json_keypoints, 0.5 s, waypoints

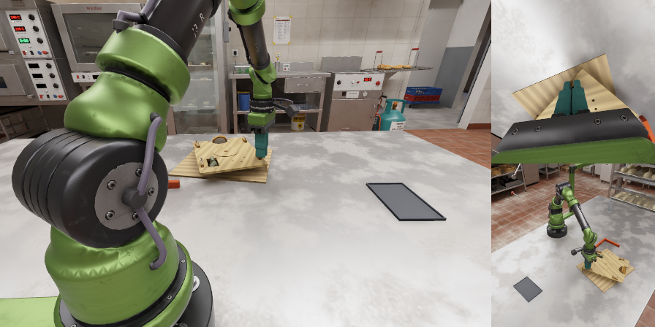R 445 -186 58, 0 0 -100, -90 43 0, 6. Camera -174 -122 314, 90 -2 -43, -3 -100 -1
{"arm": {"points": [444.3, -185.8, 178.2, 456.5, -191.4, 58.2, 432.8, -180.3, 58.1]}}

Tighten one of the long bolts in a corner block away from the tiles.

{"arm": {"points": [440.0, -182.8, 177.1, 443.9, -194.7, 57.1, 435.0, -171.2, 57.2]}}
